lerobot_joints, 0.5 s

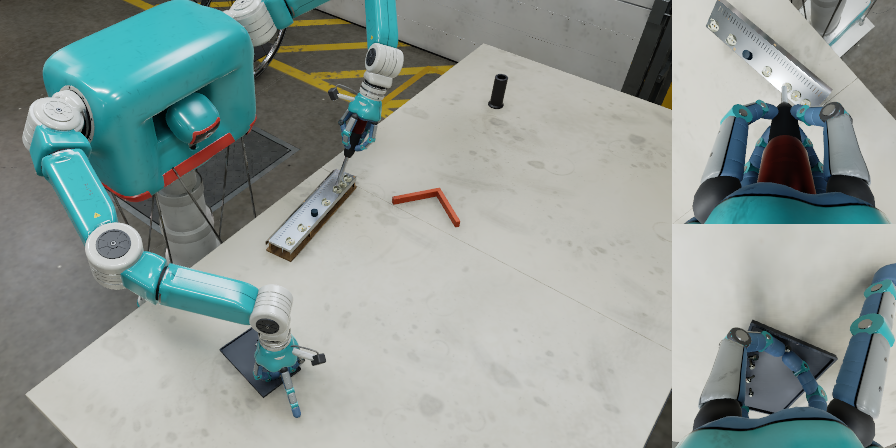R joints 68 34 -68 53 -102 78 -31, 588 -250 0, 0 1 -100, -47 -88 -1, 1, tips 0 -8 109, 96 0 108, 0 7 109, -94 0 110. L joints 104 86 -114 121 -55 51 -146, 363 272 164, -9 -42 -90, -100 2 8, 23, tips 0 19 121, 18 0 122, 0 -17 121, -18 0 122. Torso joints 402. Base. Camera 1098 -713 1091, -45 56 -70, 78 63 0
{"right_j1.pos": 68.0, "right_j2.pos": 34.1, "right_j3.pos": -67.9, "right_j4.pos": 52.8, "right_j5.pos": -102.0, "right_j6.pos": 77.6, "right_j7.pos": -31.4, "right_grip.pos": 1, "right_thumb_x.pos": 0.0, "right_thumb_y.pos": -7.9, "right_thumb_z.pos": 109.3, "right_index_x.pos": 96.4, "right_index_y.pos": 0.0, "right_index_z.pos": 108.5, "right_middle_x.pos": 0.0, "right_middle_y.pos": 7.0, "right_middle_z.pos": 109.1, "right_ring_x.pos": -94.1, "right_ring_y.pos": 0.0, "right_ring_z.pos": 110.4, "left_j1.pos": 104.4, "left_j2.pos": 85.8, "left_j3.pos": -114.0, "left_j4.pos": 121.4, "left_j5.pos": -55.4, "left_j6.pos": 50.6, "left_j7.pos": -145.5, "left_grip.pos": 18, "left_thumb_x.pos": 0.0, "left_thumb_y.pos": 18.9, "left_thumb_z.pos": 121.2, "left_index_x.pos": 17.8, "left_index_y.pos": 0.0, "left_index_z.pos": 121.7, "left_middle_x.pos": 0.0, "left_middle_y.pos": -17.1, "left_middle_z.pos": 121.4, "left_ring_x.pos": -18.1, "left_ring_y.pos": 0.0, "left_ring_z.pos": 121.6, "t1.pos": 401.9, "forward.pos": 0.0, "left.pos": 0.0, "turn_left.pos": 0.0}

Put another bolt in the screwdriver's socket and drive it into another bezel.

{"right_j1.pos": 67.4, "right_j2.pos": 32.8, "right_j3.pos": -68.3, "right_j4.pos": 49.8, "right_j5.pos": -102.2, "right_j6.pos": 76.6, "right_j7.pos": -33.1, "right_grip.pos": 0, "right_thumb_x.pos": 0.0, "right_thumb_y.pos": -2.6, "right_thumb_z.pos": 106.5, "right_index_x.pos": 92.4, "right_index_y.pos": 0.0, "right_index_z.pos": 112.0, "right_middle_x.pos": 0.0, "right_middle_y.pos": -1.8, "right_middle_z.pos": 103.9, "right_ring_x.pos": -92.2, "right_ring_y.pos": 0.0, "right_ring_z.pos": 112.0, "left_j1.pos": 104.1, "left_j2.pos": 81.7, "left_j3.pos": -108.3, "left_j4.pos": 112.4, "left_j5.pos": -42.3, "left_j6.pos": 54.5, "left_j7.pos": -152.2, "left_grip.pos": 6, "left_thumb_x.pos": 0.0, "left_thumb_y.pos": -3.0, "left_thumb_z.pos": 107.3, "left_index_x.pos": -12.3, "left_index_y.pos": 0.0, "left_index_z.pos": 101.1, "left_middle_x.pos": -0.5, "left_middle_y.pos": 12.0, "left_middle_z.pos": 101.6, "left_ring_x.pos": 14.8, "left_ring_y.pos": 0.0, "left_ring_z.pos": 96.2, "t1.pos": 401.2, "forward.pos": -0.2, "left.pos": 0.0, "turn_left.pos": 0.0}
